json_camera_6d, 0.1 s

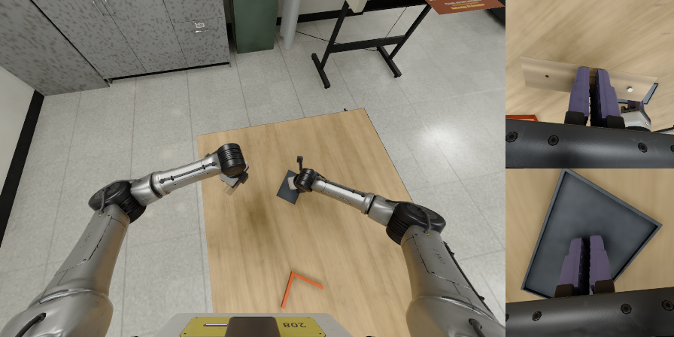R 202 71 869, -5 15 99, 98 -17 8, 6. L -61 39 684, 0 37 93, 58 -76 30, 7. Base. Head 0 69. Camera 1613, 0 -37 -93
{"right": {"position": [0.202, 0.071, 0.869], "rotation": [-0.177, -0.974, 0.139, 0.983, -0.167, 0.077], "gripper": 0.006}, "left": {"position": [-0.061, 0.039, 0.684], "rotation": [-0.817, -0.533, 0.219, 0.576, -0.759, 0.303], "gripper": 0.007}, "base": [0.000, 0.000, 0.000], "head": [0.000, 1.196]}

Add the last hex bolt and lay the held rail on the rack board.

{"right": {"position": [0.202, 0.068, 0.860], "rotation": [-0.175, -0.975, 0.139, 0.983, -0.166, 0.076], "gripper": 0.006}, "left": {"position": [-0.061, 0.039, 0.684], "rotation": [-0.817, -0.533, 0.219, 0.576, -0.759, 0.303], "gripper": 0.000}, "base": [0.000, 0.000, 0.000], "head": [0.001, 1.196]}
